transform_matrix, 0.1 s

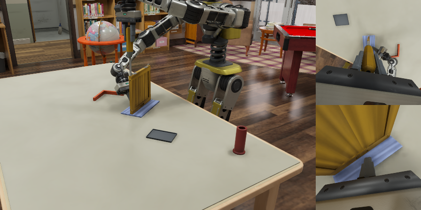R 514 -9 21, -13 70 -70, 98 19 0, 0. L 568 74 375, 3 4 -100, 35 -94 -3, 30. Base. Camera 1139 1286 613, -47 -79 -39, -86 51 0
right matrix: -0.134 0.983 -0.128 0.514 0.691 0.185 0.699 -0.009 0.710 0.005 -0.704 0.021; gripper: 0.000
left matrix: 0.937 0.348 0.025 0.568 0.347 -0.937 0.043 0.074 0.039 -0.031 -0.999 0.375; gripper: 0.030
base: 0.000 0.000 0.000

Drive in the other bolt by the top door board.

right matrix: -0.132 0.983 -0.129 0.514 0.695 0.185 0.695 -0.009 0.707 0.002 -0.707 0.016
left matrix: 0.923 0.384 0.004 0.572 0.384 -0.924 -0.001 0.082 0.004 0.002 -1.000 0.367; gripper: 0.001
